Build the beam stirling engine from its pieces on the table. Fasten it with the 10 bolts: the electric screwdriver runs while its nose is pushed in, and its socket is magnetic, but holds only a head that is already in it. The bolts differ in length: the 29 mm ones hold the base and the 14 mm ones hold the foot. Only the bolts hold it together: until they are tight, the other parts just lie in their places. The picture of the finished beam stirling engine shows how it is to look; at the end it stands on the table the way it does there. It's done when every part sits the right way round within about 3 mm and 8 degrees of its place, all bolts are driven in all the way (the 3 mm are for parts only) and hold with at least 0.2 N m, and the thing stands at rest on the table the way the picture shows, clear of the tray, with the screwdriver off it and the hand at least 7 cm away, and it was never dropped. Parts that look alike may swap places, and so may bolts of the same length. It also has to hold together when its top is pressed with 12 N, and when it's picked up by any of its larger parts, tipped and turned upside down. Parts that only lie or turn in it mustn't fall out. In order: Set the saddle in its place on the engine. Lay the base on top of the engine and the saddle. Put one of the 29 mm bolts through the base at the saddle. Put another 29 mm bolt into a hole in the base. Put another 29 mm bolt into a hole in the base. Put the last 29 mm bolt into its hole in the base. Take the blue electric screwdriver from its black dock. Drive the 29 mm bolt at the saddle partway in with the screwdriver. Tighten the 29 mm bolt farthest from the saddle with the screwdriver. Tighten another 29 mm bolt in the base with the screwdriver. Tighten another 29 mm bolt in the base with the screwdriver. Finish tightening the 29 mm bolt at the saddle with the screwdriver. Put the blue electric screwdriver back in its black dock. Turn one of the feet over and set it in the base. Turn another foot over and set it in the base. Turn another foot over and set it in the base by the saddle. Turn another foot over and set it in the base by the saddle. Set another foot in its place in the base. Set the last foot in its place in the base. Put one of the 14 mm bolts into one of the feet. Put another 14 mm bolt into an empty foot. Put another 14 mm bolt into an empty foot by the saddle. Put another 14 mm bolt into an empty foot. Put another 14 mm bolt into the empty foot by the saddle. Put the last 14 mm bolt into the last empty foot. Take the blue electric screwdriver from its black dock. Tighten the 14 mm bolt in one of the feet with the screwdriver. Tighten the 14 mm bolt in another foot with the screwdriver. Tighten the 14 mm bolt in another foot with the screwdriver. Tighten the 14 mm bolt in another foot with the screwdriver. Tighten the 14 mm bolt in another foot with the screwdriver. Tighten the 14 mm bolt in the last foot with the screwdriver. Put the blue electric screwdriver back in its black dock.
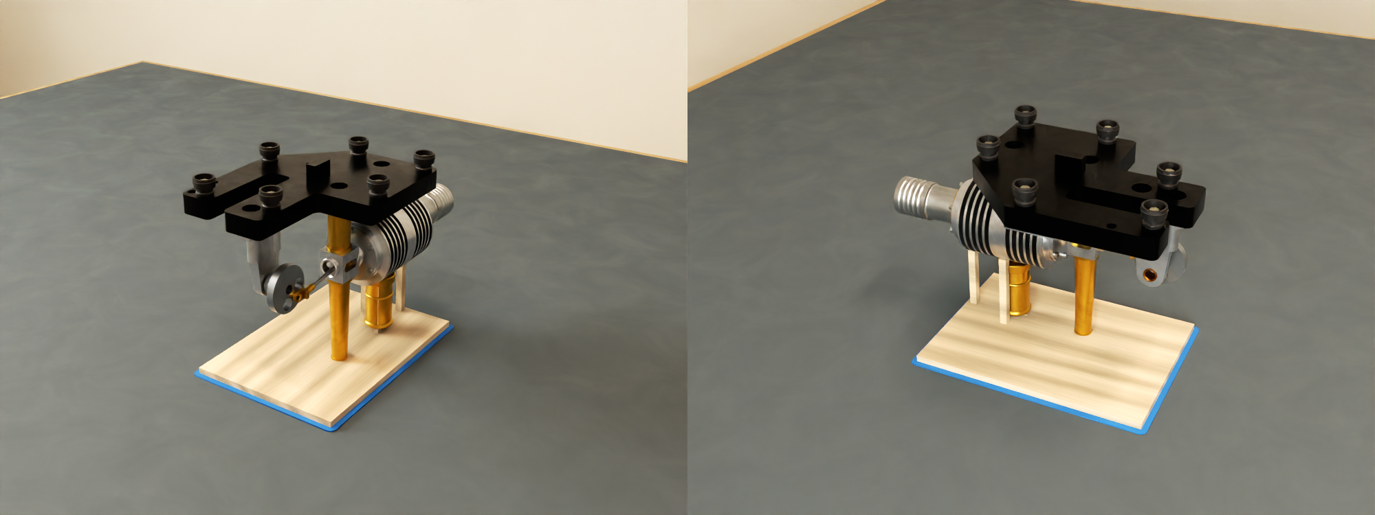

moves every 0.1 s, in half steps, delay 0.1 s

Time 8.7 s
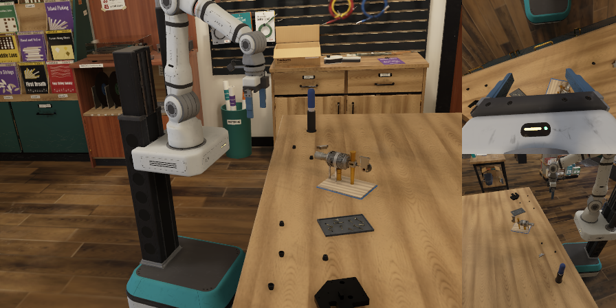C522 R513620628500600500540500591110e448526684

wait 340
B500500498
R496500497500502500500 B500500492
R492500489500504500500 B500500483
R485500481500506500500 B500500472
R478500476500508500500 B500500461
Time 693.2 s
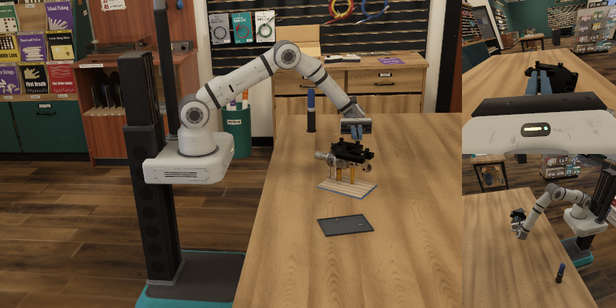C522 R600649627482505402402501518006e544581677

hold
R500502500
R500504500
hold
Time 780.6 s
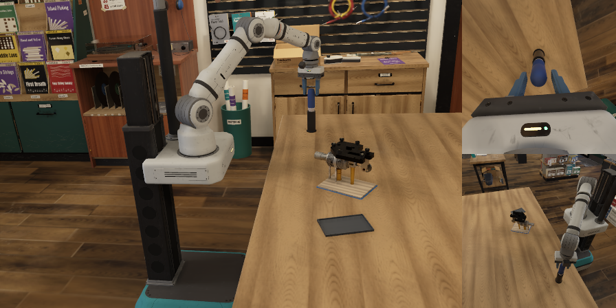C522 R582649772500600499414500551050e514562716

R501526502
R500518500
R500508500
R500502500
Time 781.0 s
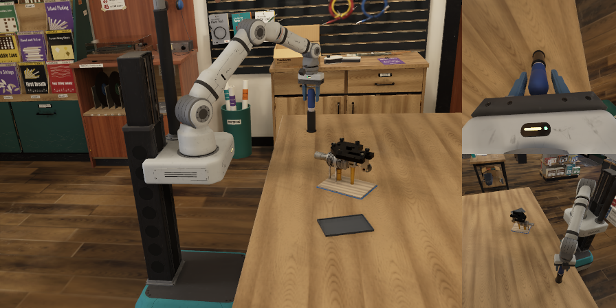C522 R582656772500600499414500551050e516564717

R500500500
R500500500500500500460
R500500500500500500460
R500500500500500500460
R500500500500500500460
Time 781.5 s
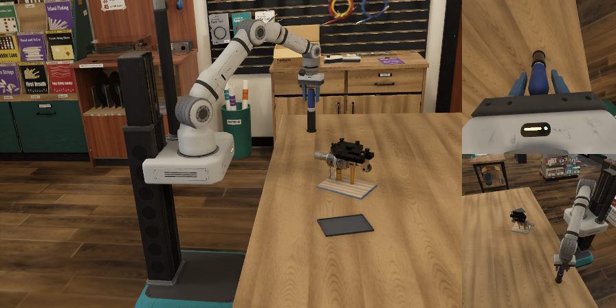C522 R582656772500600499414500551047e516564717

R500498500500500500463
hold
hold
hold
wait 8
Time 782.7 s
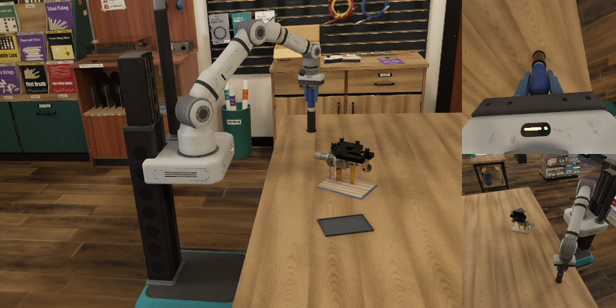C522 R582656772500600499414500551034e516564717

hold
R497494499
R499482498
R499460498
R501436497
R500416500
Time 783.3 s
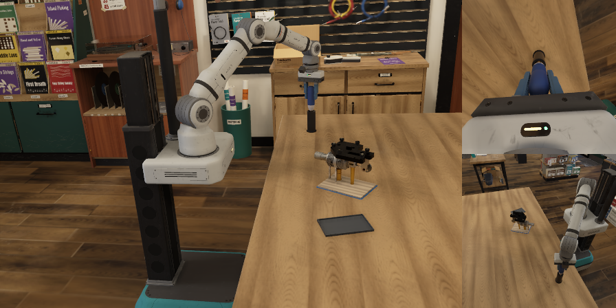C522 R582651772499600499414500551034e515563717

R498402501
R498408501
R500432500
R503452494
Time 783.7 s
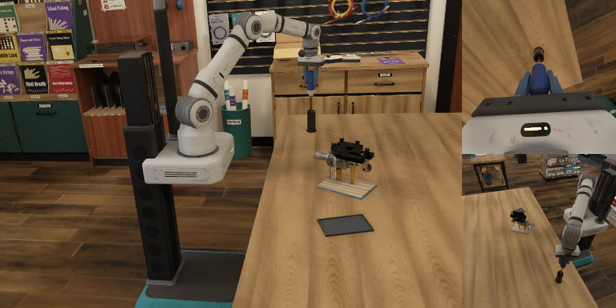C522 R582633772500600499414500551034e512558714

R512454480
R525456457502498499500
R543470427502496499500
R552484407500496500500
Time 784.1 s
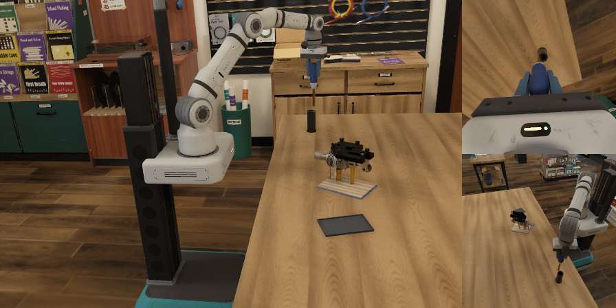C522 R585625766500600500413500550034e512556711

R552490398498496501500
R544488395500496500500
R538488392500496500500
R534488389500496500500
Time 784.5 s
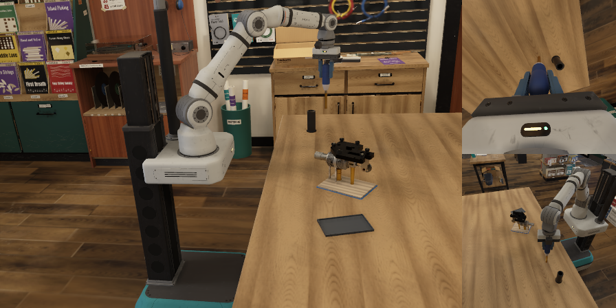C522 R596623745500600500412500547034e515554702

R532488390
R529490389499496498500
R529490389499496498500
R527488388500496500500
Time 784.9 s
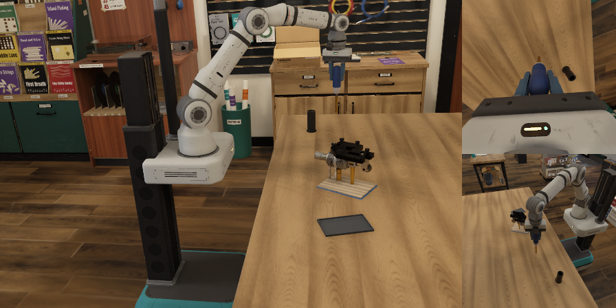C522 R602621722500600500411500545034e516551691

R520488388498496501500
R514488386498496501500
R511486388500496500500
R510484386500496500500
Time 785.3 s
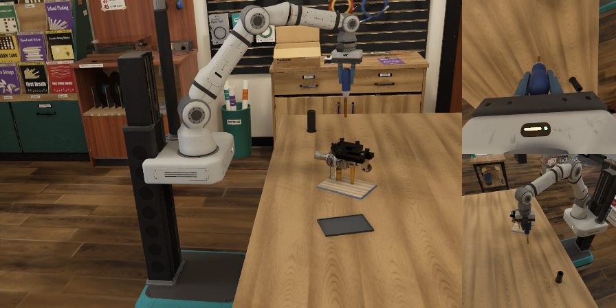C522 R607619699500600500409500542034e517549681

R504482384499496498500
R500482385499496498500
R495486385500496500500
R493490384498496501500
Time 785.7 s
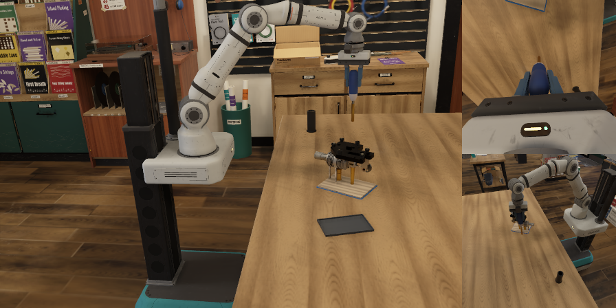C522 R607616675500600500408500539034e516546672

R493490384498496501500
R490486388500496500500
R485488390500496500500
R480492398
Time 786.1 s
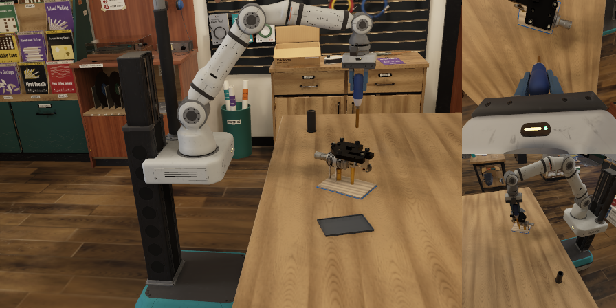C522 R606614651500600500407500537034e515546662

R477492410499496498500
R478490425
R481490440500498500500
R487494455
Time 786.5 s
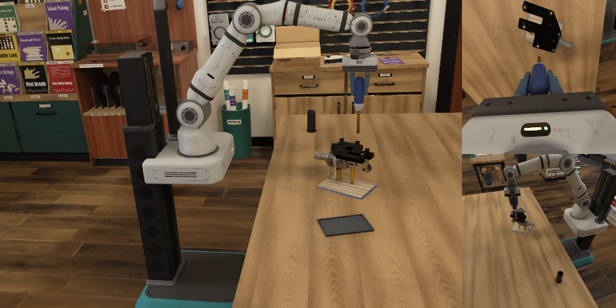C522 R602613634501600500406501535034e512544655

R492500472
R495504487
hold
hold
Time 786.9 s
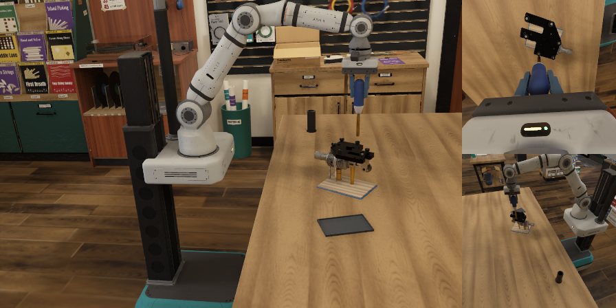C522 R600614628500600500406500534034e511544652

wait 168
R499498498
R498502496
R498504496
R496504497
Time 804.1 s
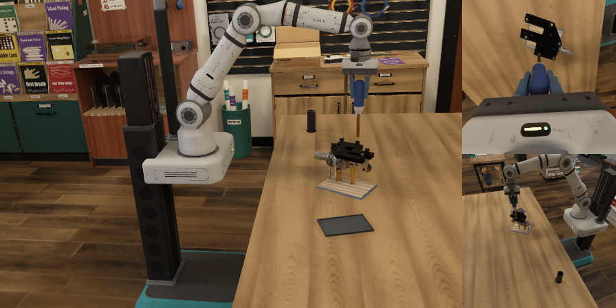C522 R600614628500600500406500534034e511544652

R496502497
R497502495
R497502495
R497504495
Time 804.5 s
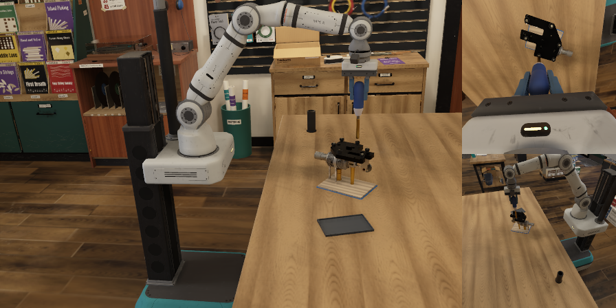C522 R600615627500600500406500534034e511544652

hold
hold
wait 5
R498500501
hold
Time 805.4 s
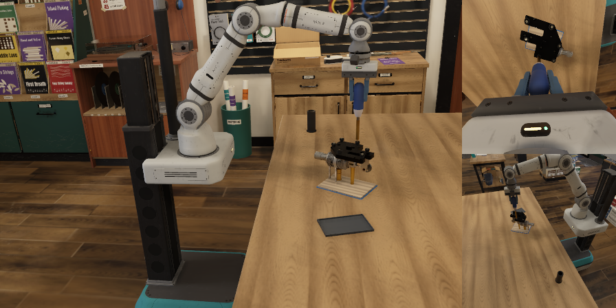C522 R599616627500600500406500535034e511544652

R500500500
R500500500
R500502500
hold
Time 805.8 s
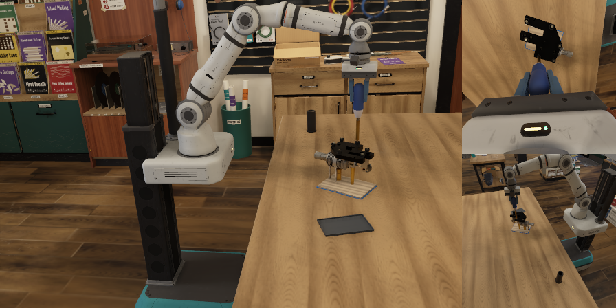C522 R599617627500600500406500534034e511544652

R497500499
R497500499
R500500500
R500500500
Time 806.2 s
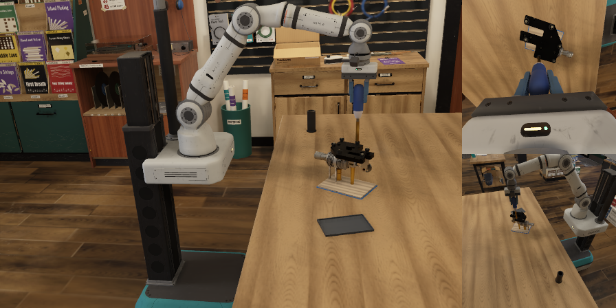C522 R599617627500600500406500535034e511544652

hold
hold
hold
hold
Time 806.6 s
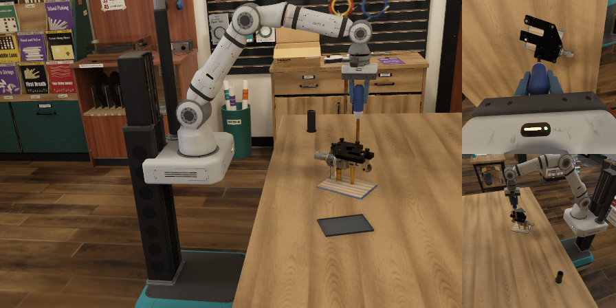C522 R599618626500600500406500535034e511544652

hold
hold
hold
hold
R500498500
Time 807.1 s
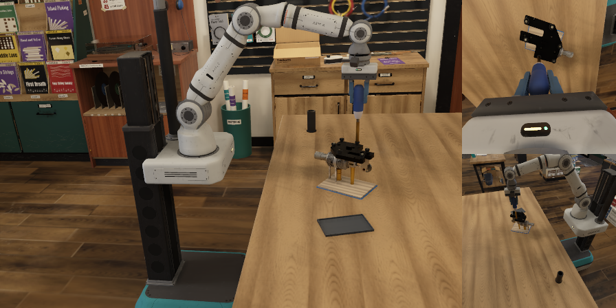C522 R599618626500600500406500535034e511544652

hold
hold
R498500501
hold
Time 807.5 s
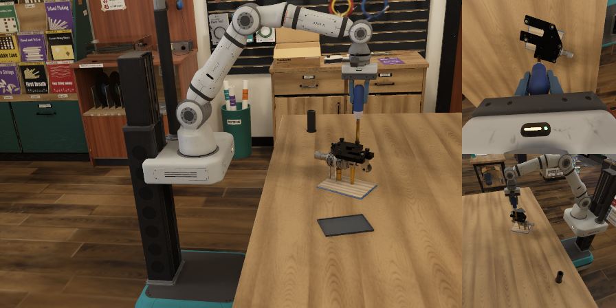C522 R599618626500600500406500535034e511544652

R498498501
R500498500
hold
R500496500
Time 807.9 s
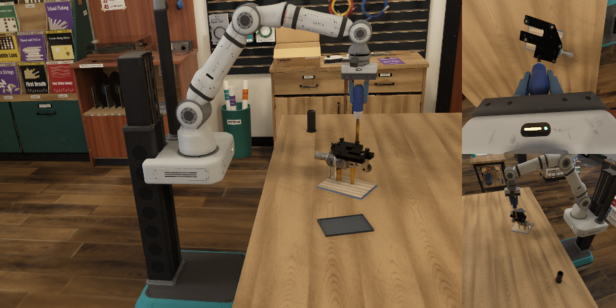C522 R599618627500600500406500535034e511544652

hold
hold
hold
hold
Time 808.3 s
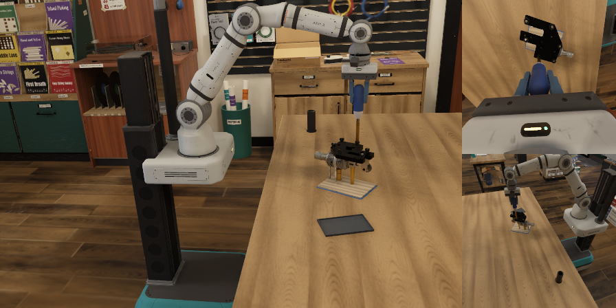C522 R599618627500600500406500535034e511544652

hold
hold
hold
hold
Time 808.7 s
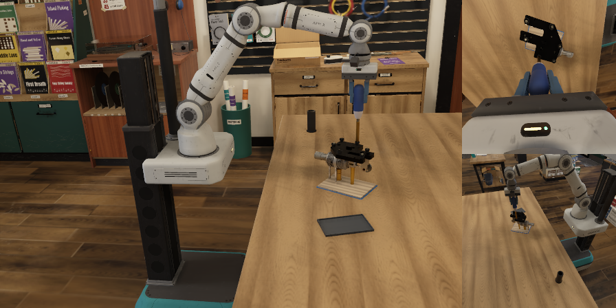C522 R599617627500600500406500535034e511544652

hold
hold
hold
hold
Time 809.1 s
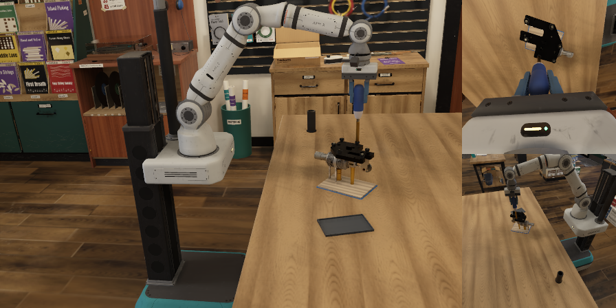C522 R599617627500600500406500535034e511544652

R498500501
hold
R500498500
R500496500
hold
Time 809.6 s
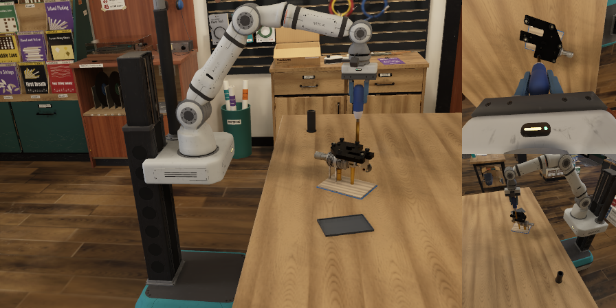C522 R599618627500600500406500534034e511544652

R498498501
hold
hold
hold
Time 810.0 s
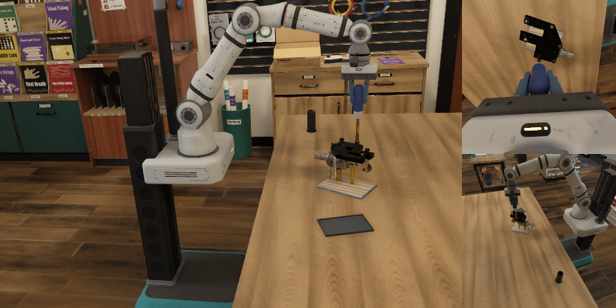C522 R599618627500600500406500535034e511544652

hold
hold
hold
hold
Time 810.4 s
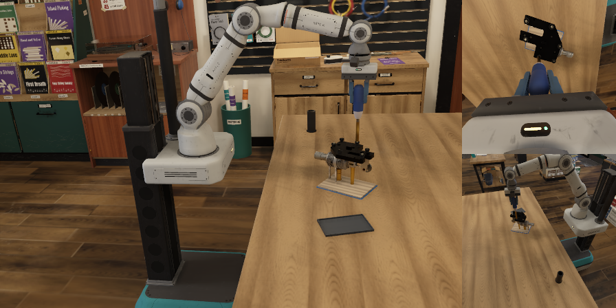C522 R599618627500600500406500535034e511544652

hold
hold
R500498500
R502496499
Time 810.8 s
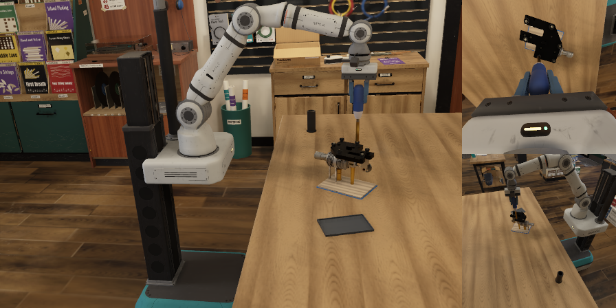C522 R599618627500600500406500535034e511544652

hold
hold
hold
hold
